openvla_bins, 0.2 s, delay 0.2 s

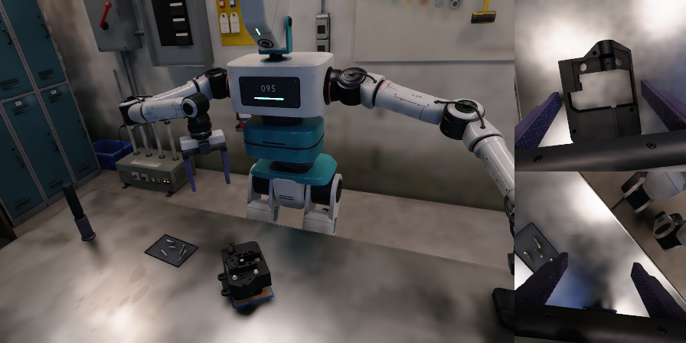R -149 37 1043, 10 87 48, 96 -21 20, 99. L 627 315 732, 32 87 38, -36 48 -80, 124. Base. Camera 703, -9 -87 -48

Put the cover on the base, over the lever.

128 128 128 128 128 128 196 128 128 128 128 128 128 192 128 128 128
